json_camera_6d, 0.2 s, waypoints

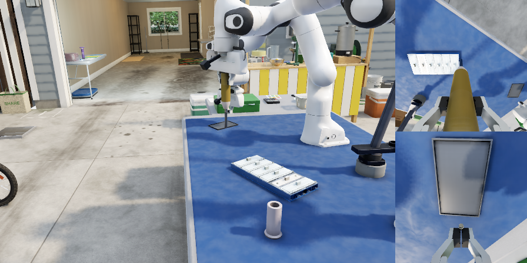R 186 -119 1819, 3 97 25, -58 -19 79, 2. L 106 -189 1163, 2 95 33, -55 -26 80, 35. Camera 1322, -3 -95 -33
{"right": {"position": [0.186, -0.119, 1.819], "rotation": [-0.815, 0.168, -0.555, -0.579, -0.190, 0.793], "gripper": 0.002}, "left": {"position": [0.106, -0.189, 1.163], "rotation": [-0.838, 0.194, -0.510, -0.545, -0.262, 0.796], "gripper": 0.035}}

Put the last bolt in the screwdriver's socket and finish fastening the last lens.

{"right": {"position": [0.175, -0.150, 1.725], "rotation": [-0.694, 0.039, -0.719, -0.719, 0.024, 0.695], "gripper": 0.004}, "left": {"position": [0.106, -0.190, 1.163], "rotation": [-0.838, 0.194, -0.510, -0.545, -0.259, 0.797], "gripper": 0.025}}
